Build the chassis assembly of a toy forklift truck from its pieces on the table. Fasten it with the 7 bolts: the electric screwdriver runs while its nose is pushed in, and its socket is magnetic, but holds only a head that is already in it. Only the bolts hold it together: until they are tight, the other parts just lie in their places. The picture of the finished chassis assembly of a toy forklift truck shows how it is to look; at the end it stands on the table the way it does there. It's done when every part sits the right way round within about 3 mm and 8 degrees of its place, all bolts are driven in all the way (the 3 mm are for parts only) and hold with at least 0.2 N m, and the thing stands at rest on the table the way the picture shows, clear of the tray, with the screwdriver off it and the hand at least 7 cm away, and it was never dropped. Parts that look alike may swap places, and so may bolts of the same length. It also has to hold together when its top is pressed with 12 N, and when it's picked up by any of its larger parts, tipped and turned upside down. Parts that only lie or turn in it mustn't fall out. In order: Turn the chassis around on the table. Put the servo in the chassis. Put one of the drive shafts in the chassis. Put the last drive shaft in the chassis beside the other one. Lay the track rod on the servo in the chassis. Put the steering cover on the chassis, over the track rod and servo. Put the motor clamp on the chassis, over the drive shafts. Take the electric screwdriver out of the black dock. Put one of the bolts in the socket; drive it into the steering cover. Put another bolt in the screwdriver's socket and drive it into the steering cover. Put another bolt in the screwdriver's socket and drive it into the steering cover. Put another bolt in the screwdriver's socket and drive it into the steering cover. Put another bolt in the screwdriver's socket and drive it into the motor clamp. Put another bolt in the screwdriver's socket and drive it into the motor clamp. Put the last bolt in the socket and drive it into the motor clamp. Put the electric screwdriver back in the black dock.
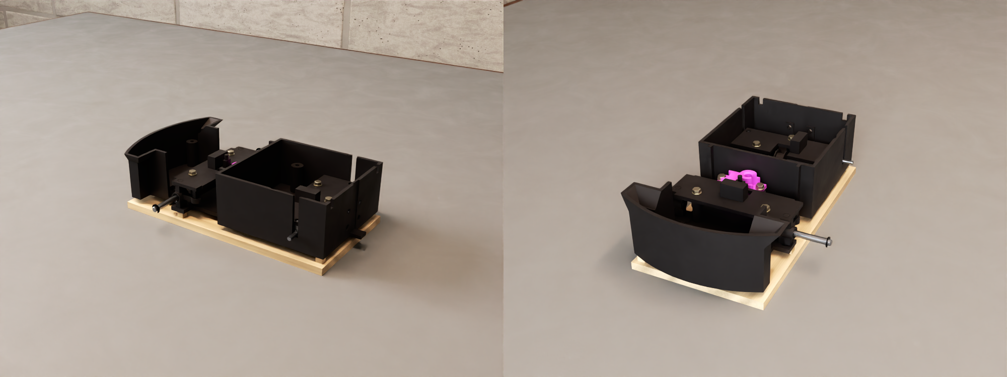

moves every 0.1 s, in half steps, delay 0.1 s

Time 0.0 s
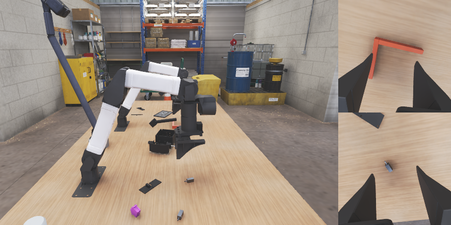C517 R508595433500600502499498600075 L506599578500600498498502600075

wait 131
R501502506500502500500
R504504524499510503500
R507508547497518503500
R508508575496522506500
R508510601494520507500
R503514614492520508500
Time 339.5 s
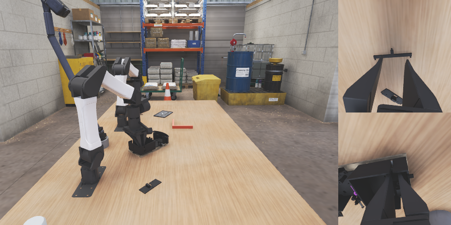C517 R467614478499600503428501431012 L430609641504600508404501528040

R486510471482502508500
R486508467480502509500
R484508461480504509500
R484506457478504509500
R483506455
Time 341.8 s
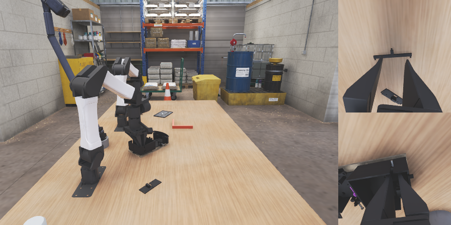C517 R467614477498600502428500431012 L430609641504600508404501528040

R506516473484500498500
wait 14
R505516476485500500500
R501514487490500502500
R502514499497500503500
R514514512501498497500
R524514520505498491500
R528514525506498489500
R533512527507496486500
R537512532509496485500
R541514535510496483500
hold
R537512530509496485500
R529514522506498489500
R521516513501498493500
R507518506496500500500
R495520498493500505500
R494520496492500508500
hold
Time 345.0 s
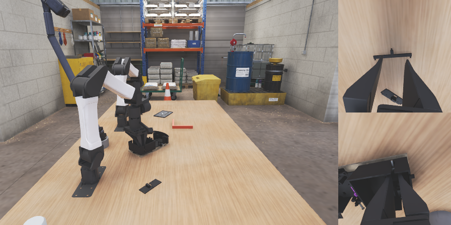C517 R468614478498600502428500431012 L430609641504600508404501528040

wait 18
R496518500
R494516502496500506500
R487514490491500508500
R479512472483502511500
R475510461478504514500
R470510456476504515500
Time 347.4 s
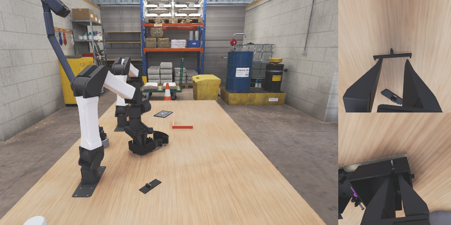C517 R467614478497600501428499431012 L430609641504600508404501528040

R468508451474504515500
R464506446472506516500
R463506444
hold
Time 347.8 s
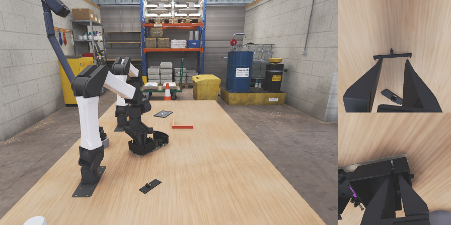C517 R467614477497600499428497431012 L430609641504600508404501528040

R472510460479504513500
R480514474485504511500
R490518491492502508500
R499520507500500504500
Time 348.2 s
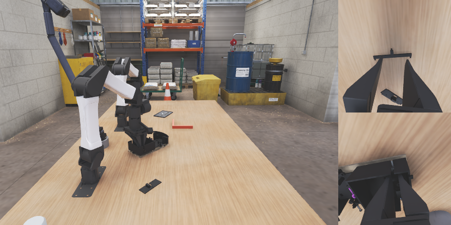C517 R466614477496600498428496431012 L430609641504600508404501528040

R503518512503500501500
hold
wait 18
R501510506503500501514
R499504503502500499505
